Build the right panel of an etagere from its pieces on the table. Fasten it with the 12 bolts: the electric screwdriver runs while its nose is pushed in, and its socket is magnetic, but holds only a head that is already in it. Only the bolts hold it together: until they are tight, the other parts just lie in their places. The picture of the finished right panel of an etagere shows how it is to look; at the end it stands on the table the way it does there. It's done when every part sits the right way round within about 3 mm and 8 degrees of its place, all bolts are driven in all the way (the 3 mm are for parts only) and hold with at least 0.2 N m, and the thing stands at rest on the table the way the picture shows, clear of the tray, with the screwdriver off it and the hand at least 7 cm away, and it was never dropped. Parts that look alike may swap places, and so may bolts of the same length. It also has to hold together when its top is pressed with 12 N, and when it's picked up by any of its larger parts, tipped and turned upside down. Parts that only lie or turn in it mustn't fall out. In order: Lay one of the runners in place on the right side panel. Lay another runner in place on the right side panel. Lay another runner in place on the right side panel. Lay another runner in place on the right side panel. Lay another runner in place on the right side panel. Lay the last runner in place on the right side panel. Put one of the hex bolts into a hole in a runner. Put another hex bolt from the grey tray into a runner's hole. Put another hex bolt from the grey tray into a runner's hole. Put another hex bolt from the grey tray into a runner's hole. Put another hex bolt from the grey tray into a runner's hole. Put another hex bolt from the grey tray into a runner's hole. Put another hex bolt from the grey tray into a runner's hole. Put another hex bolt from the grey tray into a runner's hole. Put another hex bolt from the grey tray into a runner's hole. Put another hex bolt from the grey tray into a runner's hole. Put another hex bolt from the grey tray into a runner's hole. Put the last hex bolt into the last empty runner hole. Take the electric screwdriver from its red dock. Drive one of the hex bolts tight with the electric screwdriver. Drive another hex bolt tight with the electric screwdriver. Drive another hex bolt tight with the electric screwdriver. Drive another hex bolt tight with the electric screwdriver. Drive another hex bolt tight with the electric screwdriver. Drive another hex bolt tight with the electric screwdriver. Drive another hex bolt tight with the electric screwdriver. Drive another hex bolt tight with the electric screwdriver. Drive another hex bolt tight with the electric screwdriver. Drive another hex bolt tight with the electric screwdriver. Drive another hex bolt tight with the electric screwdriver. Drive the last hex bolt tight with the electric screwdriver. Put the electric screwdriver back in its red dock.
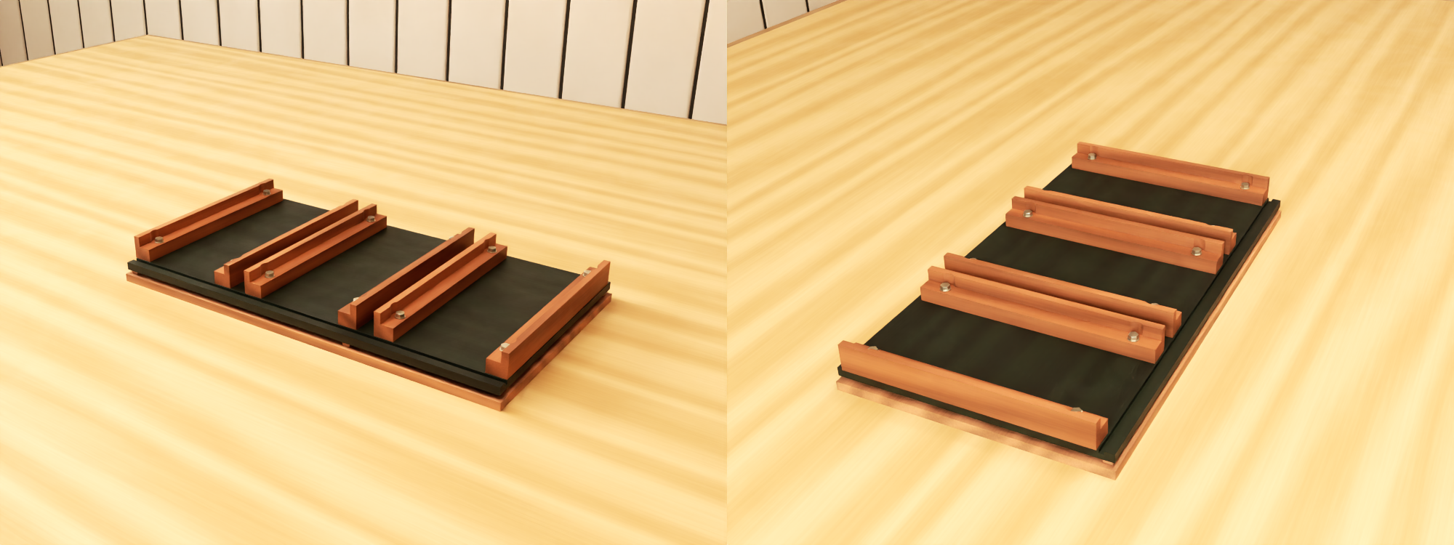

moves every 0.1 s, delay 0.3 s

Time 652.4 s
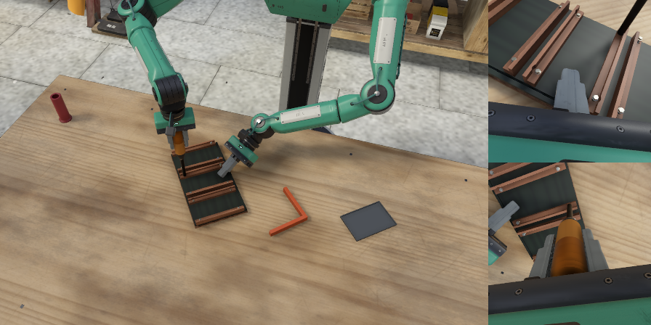C551 R450739462501600499402500478033e416680550 L479776462434551445436500577000e602712489

hold
R501505501
hold
hold
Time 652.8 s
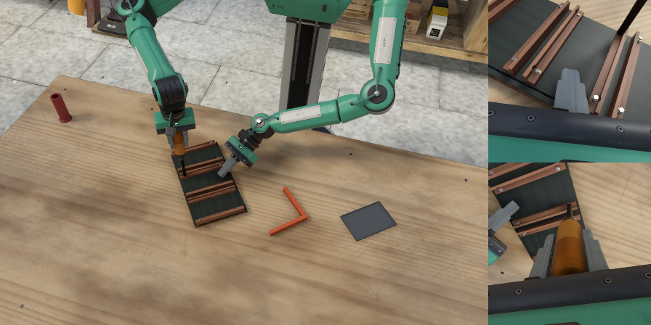C551 R450739462501600499402500478033e416680550 L479776462434551445436500577000e602712489

hold
hold
hold
hold
